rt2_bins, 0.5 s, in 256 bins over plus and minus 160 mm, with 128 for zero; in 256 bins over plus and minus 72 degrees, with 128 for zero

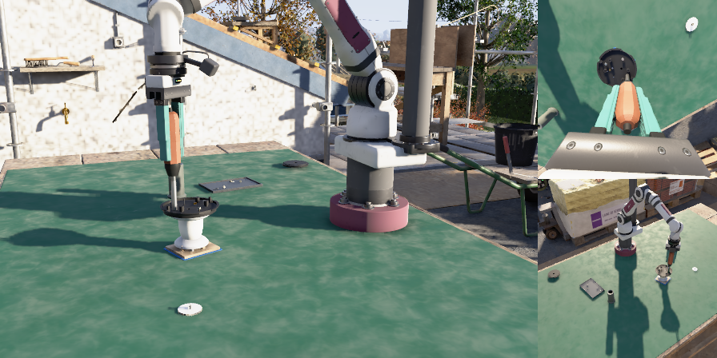R 435 46 194, 0 0 -100, 72 69 0, 29. Camera 615 1044 391, -33 -91 -24, -94 34 -1

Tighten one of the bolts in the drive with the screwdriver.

0 119 119 132 138 119 128 255
